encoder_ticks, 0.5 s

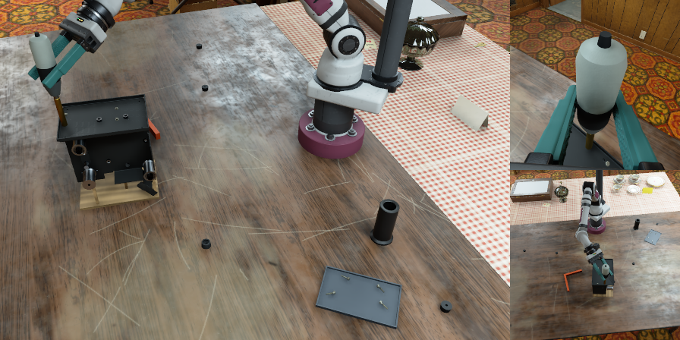R joints 58 36 80 66 45 70, 453 -451 311, 86 -23 -46, -25 -97 0, 37. Camera 1024 250 795, -68 -31 -66, -42 91 1
2713,2454,2957,2799,2560,2847,37

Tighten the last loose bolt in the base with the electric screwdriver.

2711,2458,2959,2800,2553,2845,0
